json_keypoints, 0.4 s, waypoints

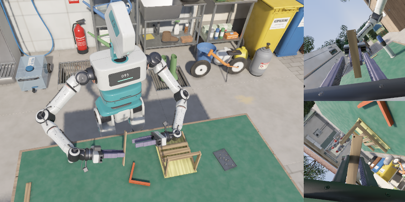R 494 -167 227, 21 94 -27, -85 4 -52, 29. L 480 -74 257, -11 -99 10, -85 4 -52, 57. Base. Camera 1206 -378 1395, -62 34 -71, 44 90 4
{"right": {"points": [468.3, -280.1, 259.1, 514.7, -168.5, 239.5, 472.8, -166.3, 214.1]}, "left": {"points": [493.9, 44.4, 244.5, 447.8, -72.6, 237.1, 513.0, -75.8, 277.0]}, "base": [0.0, 0.0, 0.000]}

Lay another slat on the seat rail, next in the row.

{"right": {"points": [468.3, -280.2, 259.1, 510.6, -168.3, 237.0, 476.9, -166.6, 216.6]}, "left": {"points": [501.2, -28.7, 226.6, 440.3, -137.5, 244.3, 505.2, -140.4, 284.6]}}
